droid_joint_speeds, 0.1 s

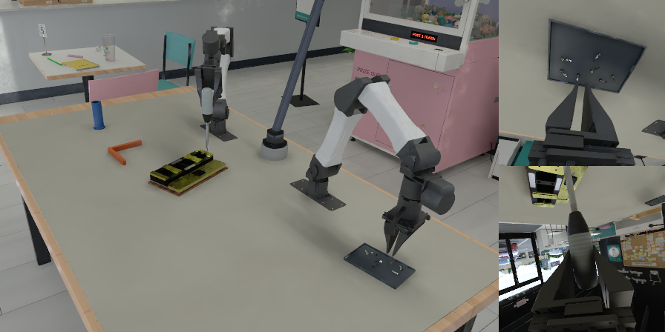R joints 51 -39 126 33 90 -1, 239 -77 222, 54 68 -50, -78 62 -1, 37. L joints -84 19 101 60 89 107, 142 654 40, 1 -1 -100, 19 -98 1, 13. Camera 965 1171 723, -52 -72 -45, -82 58 3

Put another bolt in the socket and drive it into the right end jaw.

[0.00, 0.00, 0.00, 0.00, 0.00, 0.00, 0.64, -0.03, 0.05, -0.08, 0.00, 0.02, 0.01, 0.83]
